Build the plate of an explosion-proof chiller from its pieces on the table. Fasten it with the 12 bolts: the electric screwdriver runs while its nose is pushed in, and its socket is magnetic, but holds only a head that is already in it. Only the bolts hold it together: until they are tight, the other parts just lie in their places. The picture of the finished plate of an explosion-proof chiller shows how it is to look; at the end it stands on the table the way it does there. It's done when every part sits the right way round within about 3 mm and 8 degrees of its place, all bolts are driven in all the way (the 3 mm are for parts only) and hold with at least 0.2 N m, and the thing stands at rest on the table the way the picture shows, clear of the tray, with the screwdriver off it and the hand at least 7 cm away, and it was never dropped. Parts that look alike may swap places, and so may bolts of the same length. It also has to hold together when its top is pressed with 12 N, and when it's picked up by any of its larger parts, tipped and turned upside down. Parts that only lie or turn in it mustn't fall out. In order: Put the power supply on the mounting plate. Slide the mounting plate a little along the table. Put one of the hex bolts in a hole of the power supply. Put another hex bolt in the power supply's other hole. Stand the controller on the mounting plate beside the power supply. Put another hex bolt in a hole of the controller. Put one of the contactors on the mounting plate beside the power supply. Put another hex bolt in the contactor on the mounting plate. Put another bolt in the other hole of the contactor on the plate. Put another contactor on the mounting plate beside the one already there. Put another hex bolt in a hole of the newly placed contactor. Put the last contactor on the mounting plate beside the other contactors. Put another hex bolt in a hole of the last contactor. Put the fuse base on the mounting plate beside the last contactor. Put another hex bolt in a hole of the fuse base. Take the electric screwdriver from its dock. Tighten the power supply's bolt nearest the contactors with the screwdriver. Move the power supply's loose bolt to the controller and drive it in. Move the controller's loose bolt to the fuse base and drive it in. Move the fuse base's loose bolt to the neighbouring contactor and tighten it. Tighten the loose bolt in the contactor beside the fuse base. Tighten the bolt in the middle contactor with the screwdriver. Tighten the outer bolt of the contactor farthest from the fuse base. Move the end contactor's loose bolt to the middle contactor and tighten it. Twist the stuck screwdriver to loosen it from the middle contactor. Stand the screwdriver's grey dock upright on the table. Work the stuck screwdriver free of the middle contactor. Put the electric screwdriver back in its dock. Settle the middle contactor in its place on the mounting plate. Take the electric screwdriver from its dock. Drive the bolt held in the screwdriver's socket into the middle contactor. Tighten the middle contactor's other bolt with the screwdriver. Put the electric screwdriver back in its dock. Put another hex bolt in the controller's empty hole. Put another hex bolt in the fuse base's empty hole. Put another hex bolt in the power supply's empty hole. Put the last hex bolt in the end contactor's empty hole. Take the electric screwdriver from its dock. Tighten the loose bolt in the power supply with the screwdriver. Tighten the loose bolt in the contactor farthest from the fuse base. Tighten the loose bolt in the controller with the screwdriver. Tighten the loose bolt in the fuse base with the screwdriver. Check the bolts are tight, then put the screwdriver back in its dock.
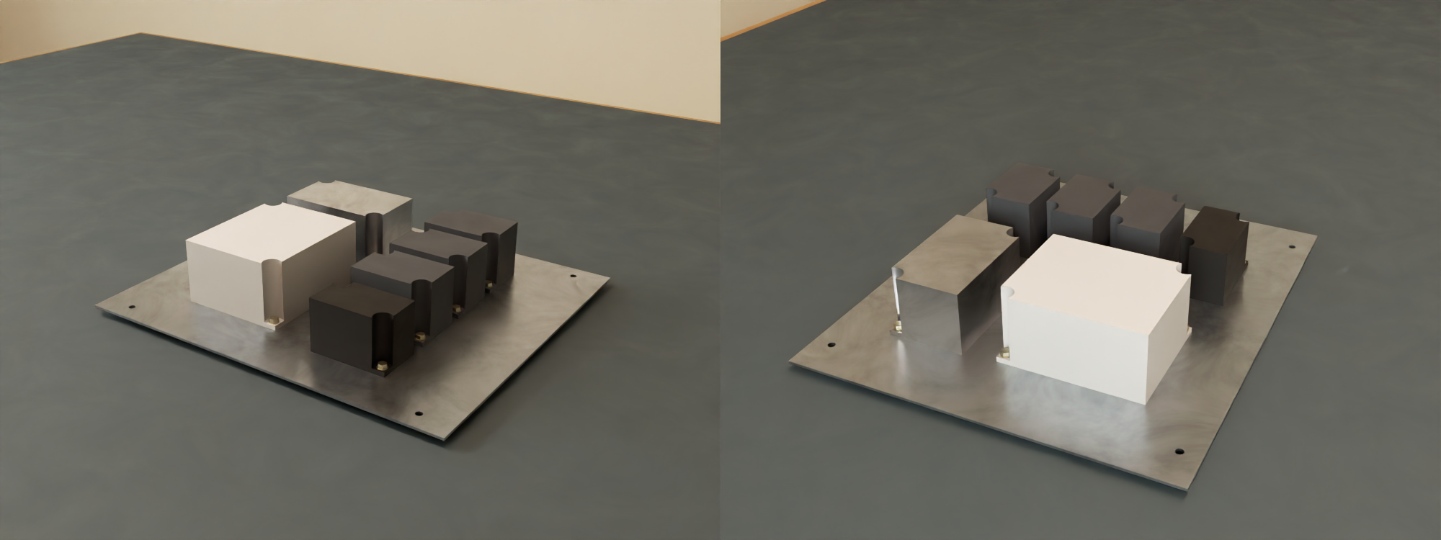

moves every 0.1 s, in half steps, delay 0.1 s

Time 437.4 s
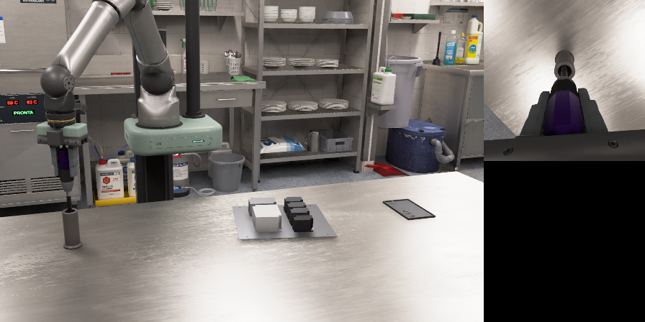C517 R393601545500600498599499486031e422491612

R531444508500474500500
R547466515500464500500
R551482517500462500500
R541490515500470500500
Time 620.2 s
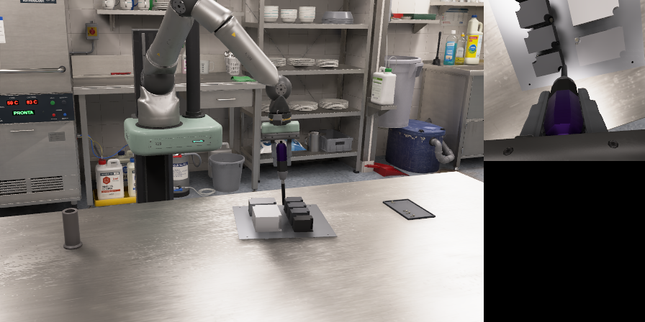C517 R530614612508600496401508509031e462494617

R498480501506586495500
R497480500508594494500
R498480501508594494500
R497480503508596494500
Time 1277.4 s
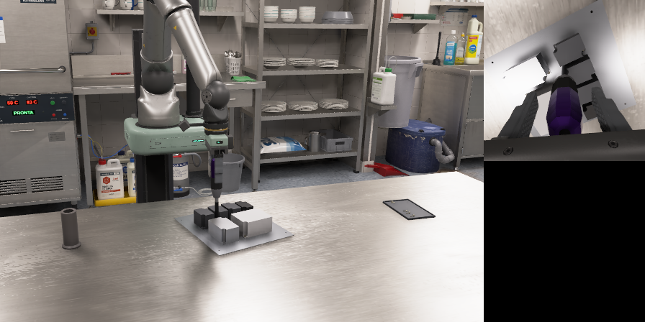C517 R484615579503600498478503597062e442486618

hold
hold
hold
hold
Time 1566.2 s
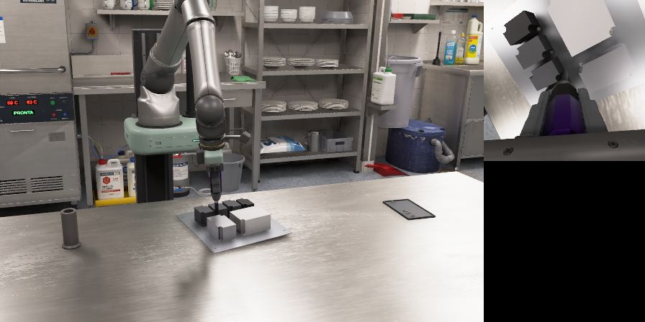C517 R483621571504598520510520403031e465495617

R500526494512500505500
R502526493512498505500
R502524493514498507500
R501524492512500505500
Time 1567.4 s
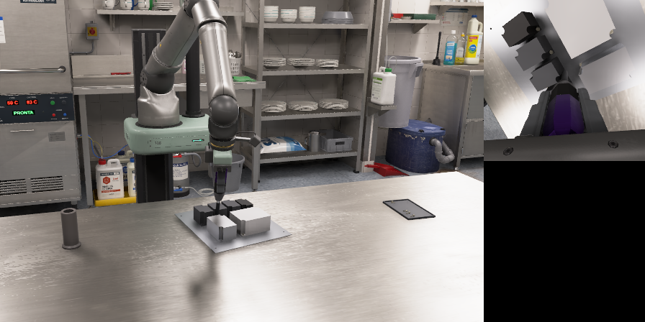C517 R486620571494598521510522403031e472498619

hold
hold
hold
hold
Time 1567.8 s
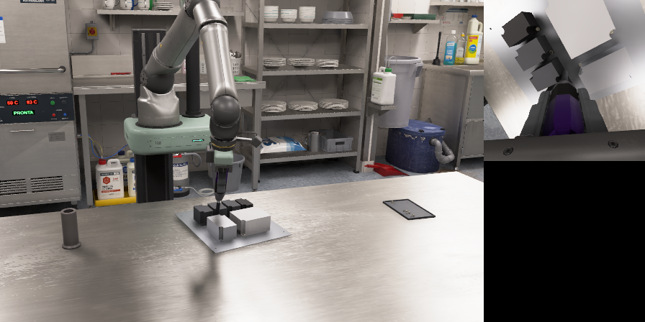C517 R486620571493597521510522403031e472498619

hold
R499528493
hold
hold
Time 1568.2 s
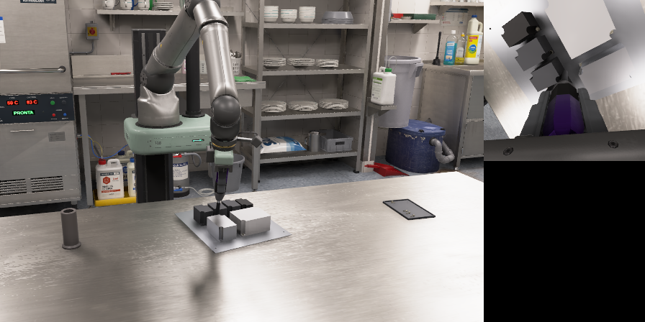C517 R486620571493597522510522403031e472498619

hold
hold
hold
hold
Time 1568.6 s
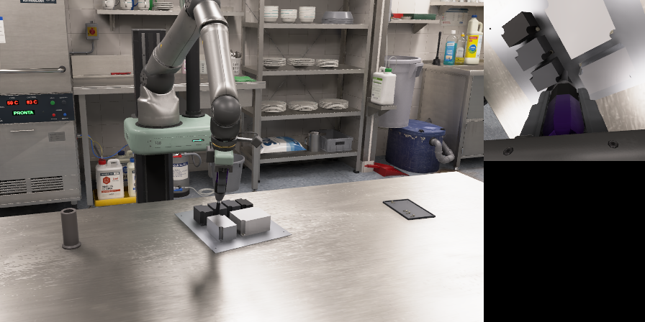C517 R486620571492597521510522403031e473498619

hold
hold
hold
hold
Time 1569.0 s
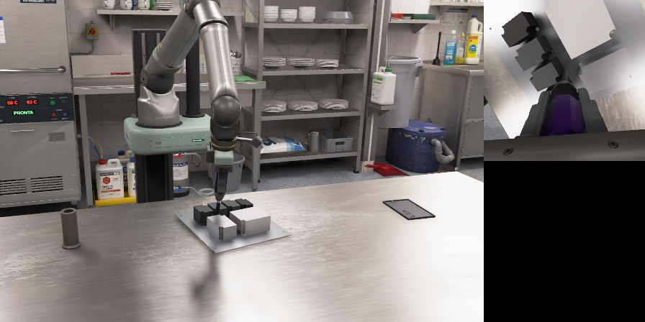C517 R486620571492597522510522403031e472498619

hold
hold
hold
hold
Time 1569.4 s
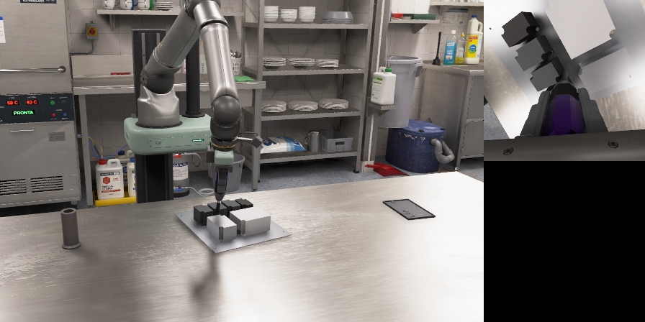C517 R486620571492597522510522403031e473498619

hold
hold
hold
hold
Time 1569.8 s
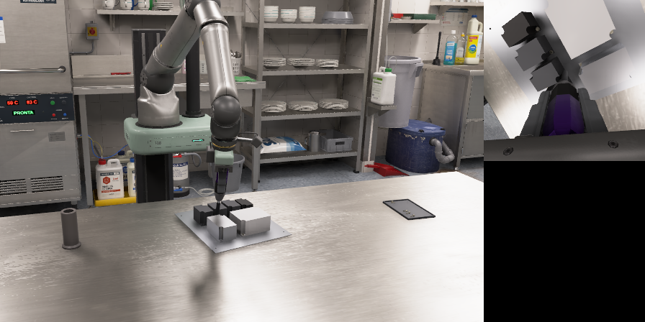C517 R486620571492597521510522403031e473498619

hold
hold
hold
hold
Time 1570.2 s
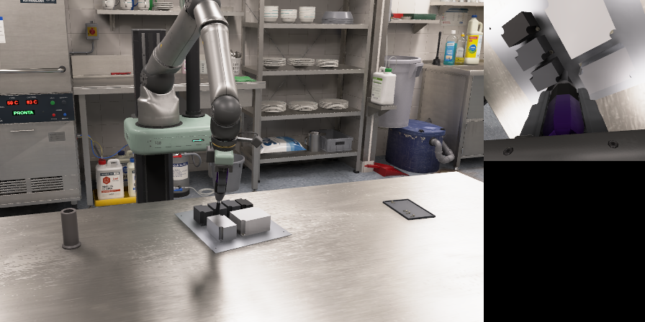C517 R486620571492597521510522403031e473498619

hold
hold
hold
hold
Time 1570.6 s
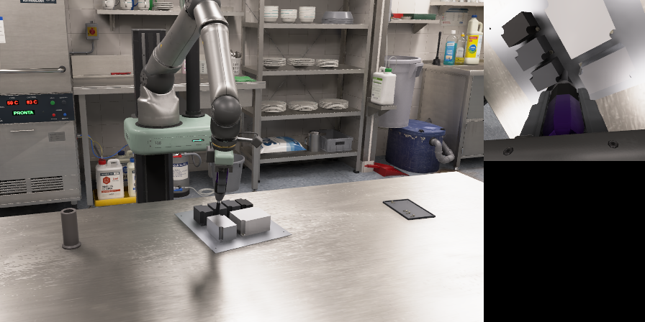C517 R486620571492597522510522403031e473498619

hold
hold
hold
hold
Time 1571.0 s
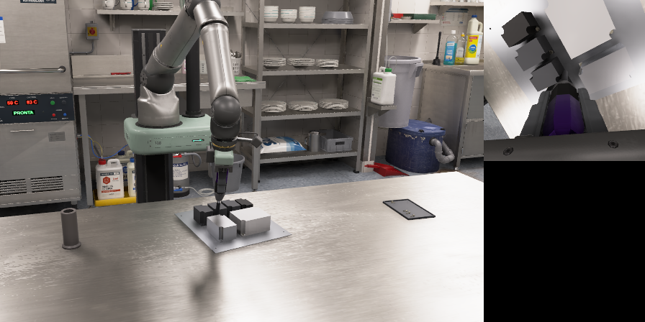C517 R486620571492597521510522403031e473498619

hold
hold
hold
hold
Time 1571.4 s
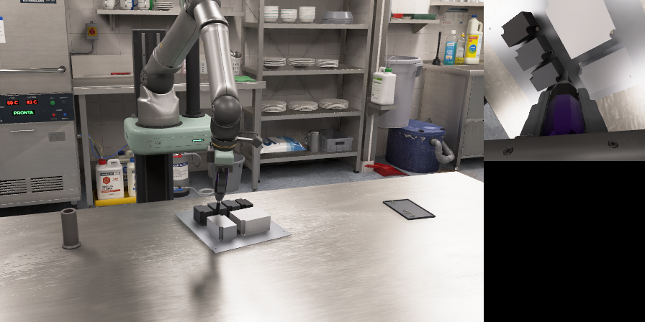C517 R486620571492597521510522403031e473498619

hold
hold
hold
hold
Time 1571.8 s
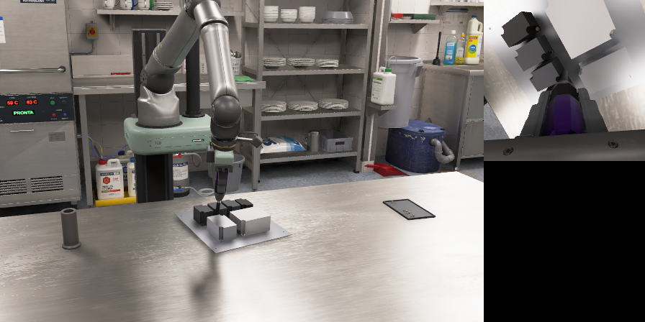C517 R486620571492597521510522403031e473498619

R499526493511500504500
R498526491
R498528491512500505500
R496528493
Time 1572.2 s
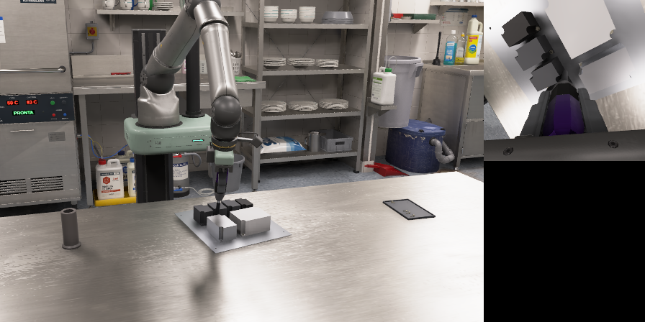C517 R486620571492597522510523403031e473499619

R495528491512502505500
hold
R494530490512500505500
R494530490512500505500
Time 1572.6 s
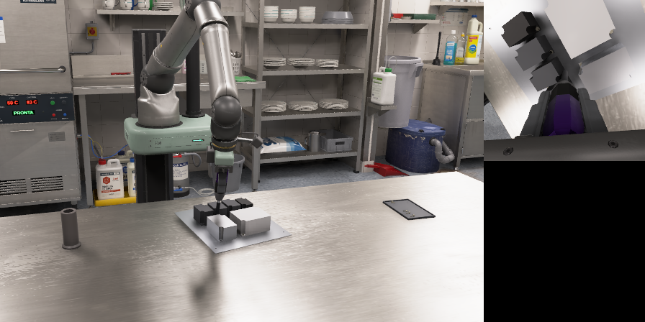C517 R486620570492597523510524403031e473499618

hold
hold
hold
hold
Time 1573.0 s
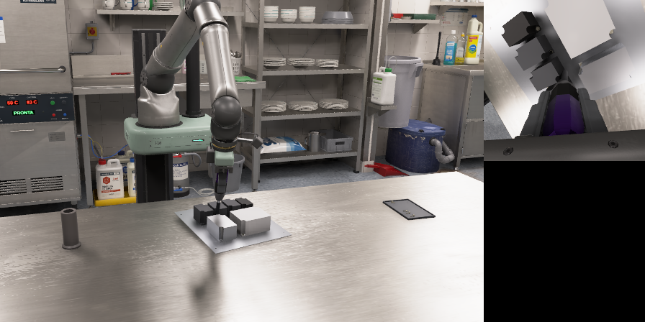C517 R486620570492597524510525404031e473500618

hold
hold
hold
hold
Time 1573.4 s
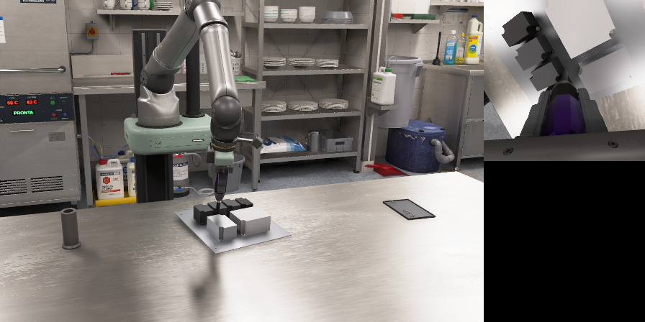C517 R486620570492597524510525404031e473500618

hold
R494532492
hold
hold
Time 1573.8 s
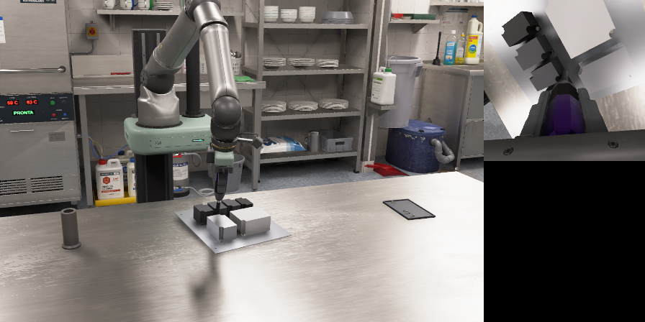C517 R486620570492597524510525404031e473500618

R495530491512500505500
R495530488514500507500
R495532488515502506500
R494532490515502506500
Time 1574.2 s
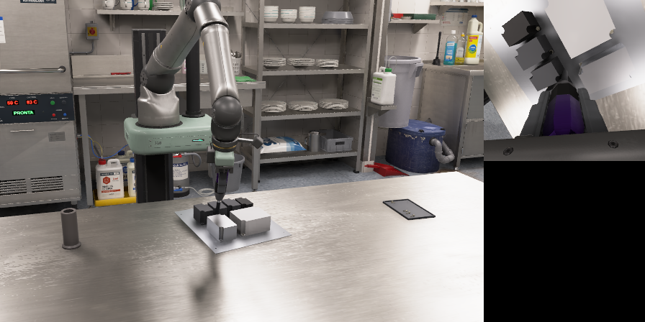C517 R486620570491596525510526404031e473500617

hold
hold
R494534492
hold
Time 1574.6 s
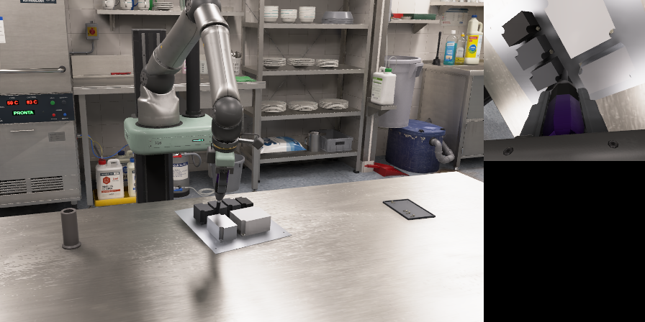C517 R486620569491596526510527404031e473501617

hold
hold
hold
hold
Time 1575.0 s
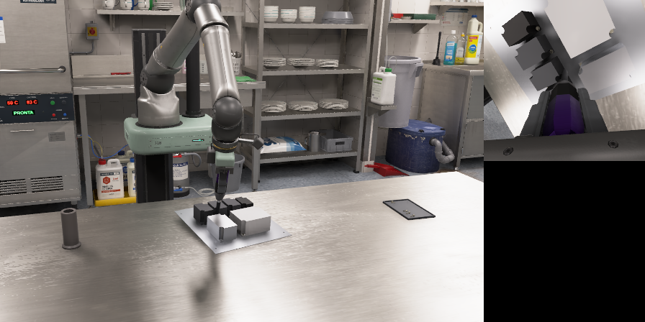C517 R486620569491596526510527404031e473501617

hold
hold
hold
hold
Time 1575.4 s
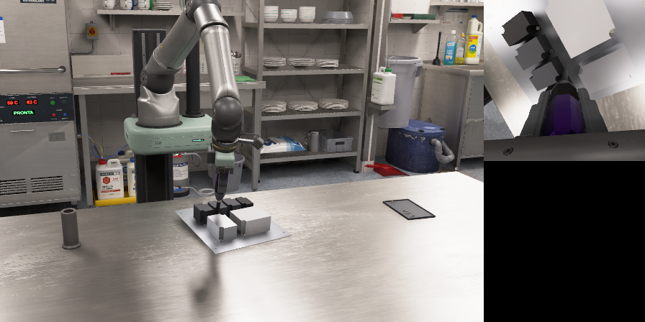C517 R486620569491596526510527404031e473501617

hold
R493534495511500504500
R493534495510500505500
R493532495510502505500
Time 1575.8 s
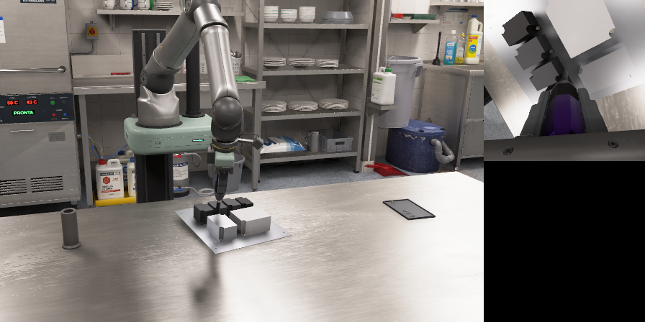C517 R486620570491596526510527404031e473501617

R493532495510502505500
R493532495508500504500
R493530495
R495530494510502505500
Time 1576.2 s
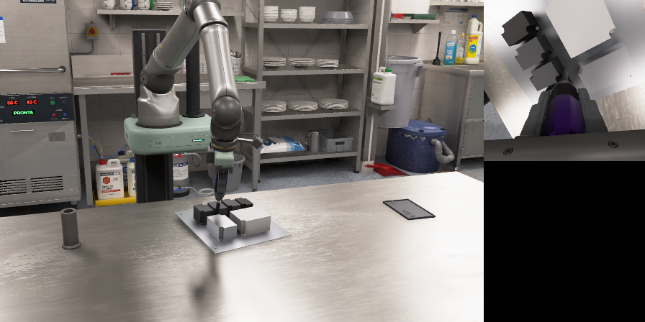C517 R486620570492597524510525404031e473500618

R495530497508502504500
hold
R496528495510500505500
R496526495510500505500
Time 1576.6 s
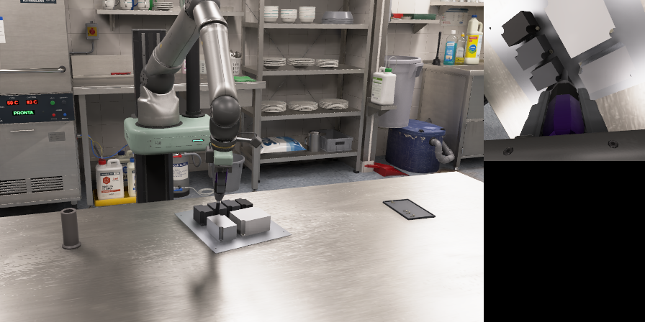C517 R486620571492597522510523403031e472499619

R495528497508500504500
hold
R496526495508502504500
R495526497
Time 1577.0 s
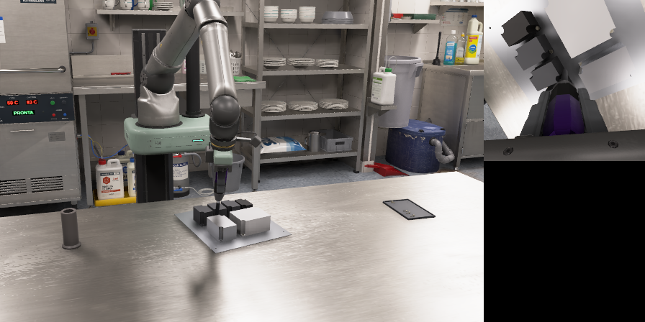C517 R486621571493598521511521403031e472498619

hold
R496524495510500505500
hold
hold
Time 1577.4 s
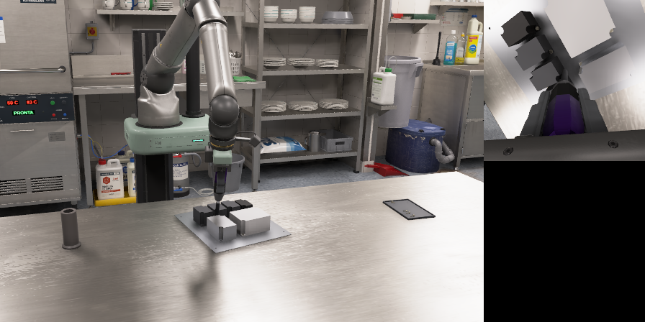C517 R485621571493598520510520403031e472497620

hold
hold
hold
hold
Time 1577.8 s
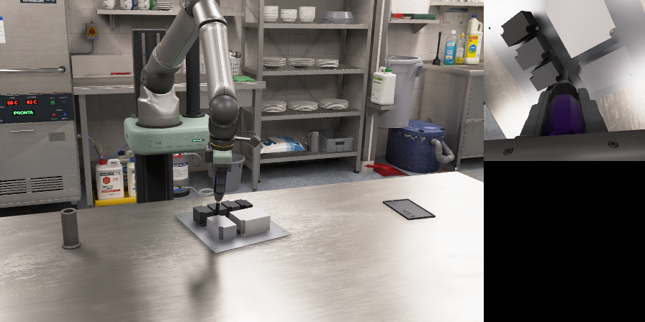C517 R485621572493598519510520403031e472497620

R496524493
hold
hold
hold
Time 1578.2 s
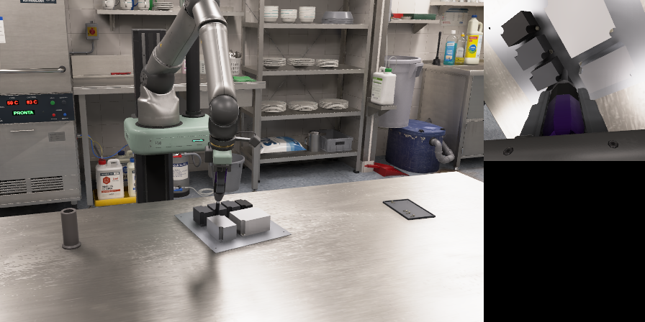C517 R485621571493598520510520403031e472497620

hold
hold
hold
hold
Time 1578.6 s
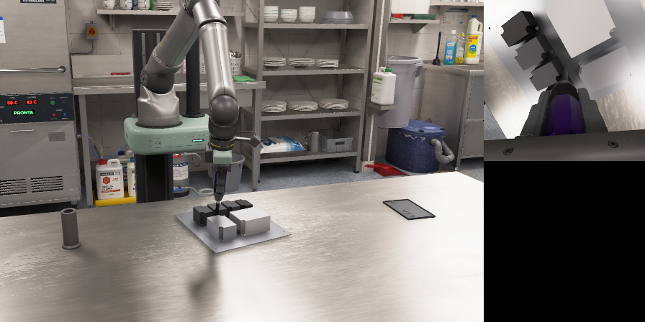C517 R485621571493598519510520403031e472497620

hold
hold
hold
hold
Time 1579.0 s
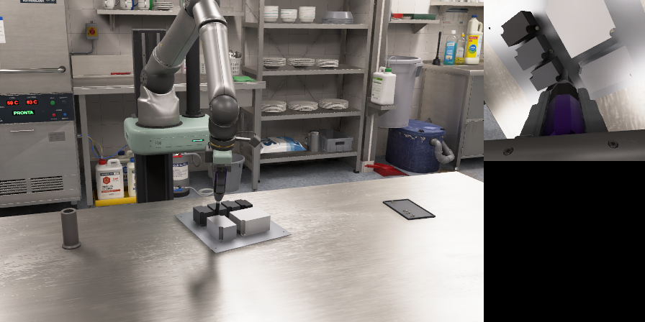C517 R485621572493598519510520403031e472497620

hold
hold
hold
hold
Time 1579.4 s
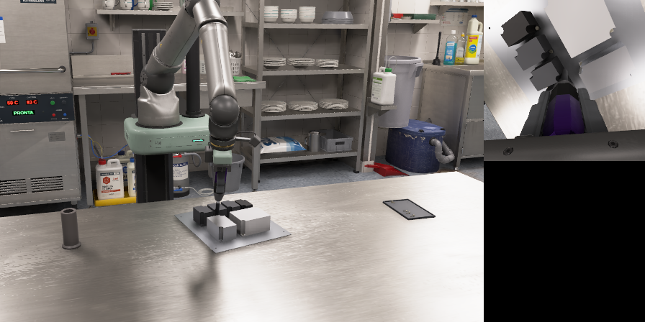C517 R485621572493598519510520403031e472497620

hold
hold
hold
hold
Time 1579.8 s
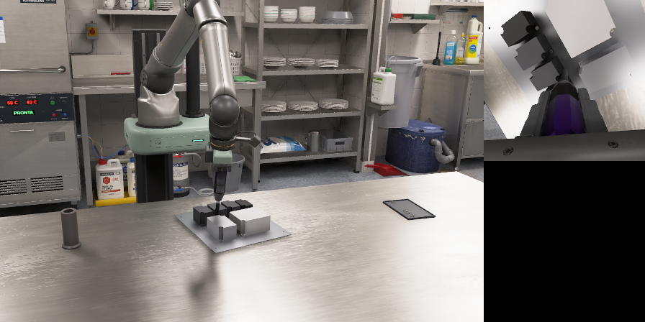C517 R485621572493598519510520403031e472497620

hold
hold
hold
hold
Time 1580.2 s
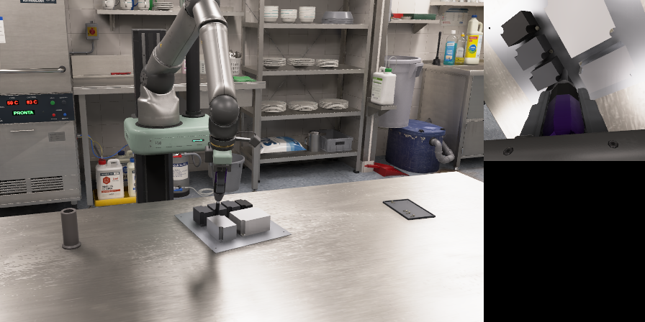C517 R485621572493598519510520403031e472497620

hold
hold
hold
hold
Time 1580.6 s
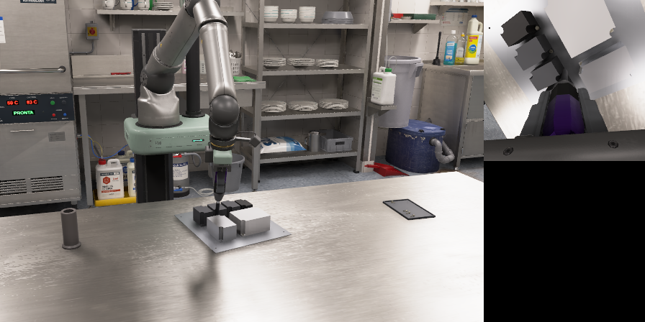C517 R485621572493598519510520403031e472497620

hold
hold
hold
hold
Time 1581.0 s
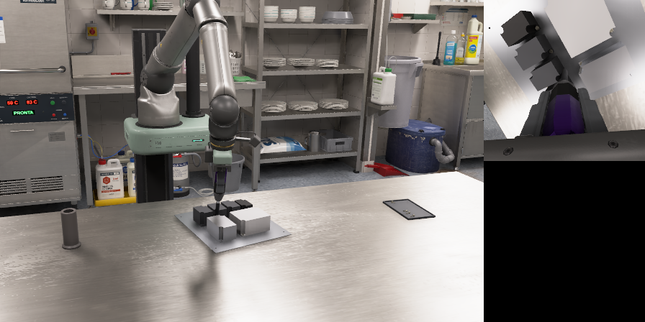C517 R485621571493598519510520403031e472497620

hold
hold
hold
R495522494
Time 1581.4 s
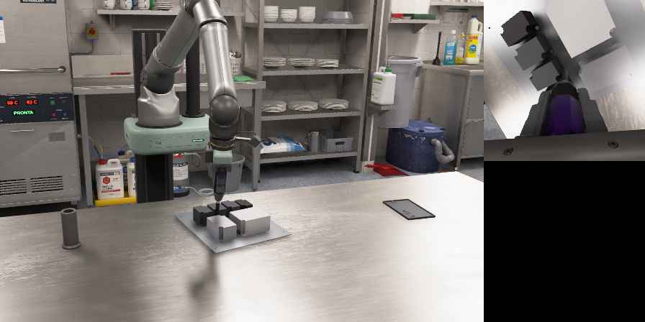C517 R485621572493598519510520403031e472497620

R495520497508500504500
R493518498507500502500
R492516499506502500500
R492514499506502500500
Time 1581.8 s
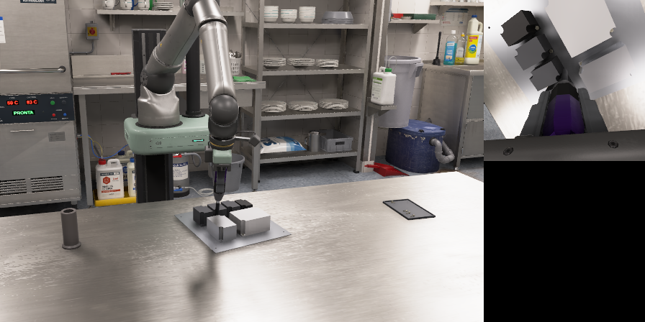C517 R485621572494598518511519402031e472496620

R492514499506500500500
R492512499506500500500
R492510499504502499500
R490508501504502499500
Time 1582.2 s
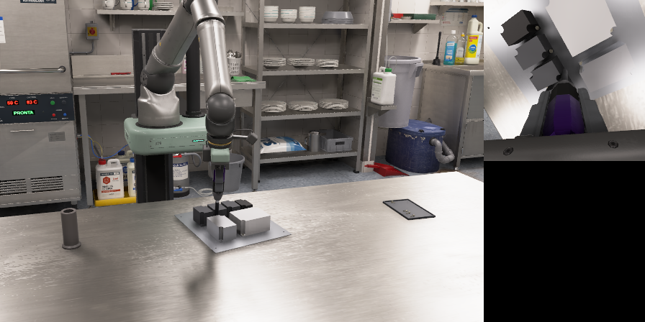C517 R484620572496599516511516402031e470495621

R490506501504500499500
R490504501503500500500
hold
R492506499506502500500
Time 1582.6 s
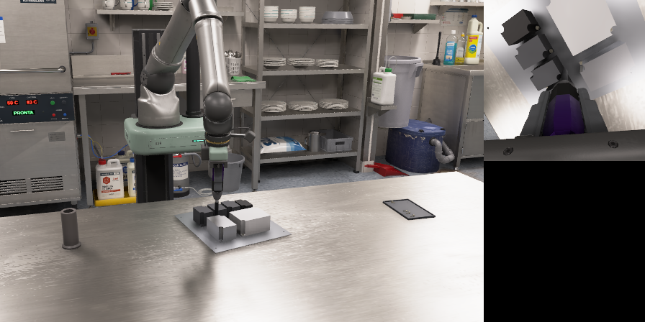C517 R484620573498599513511513402031e469493623

R493508501
R493506498
hold
hold
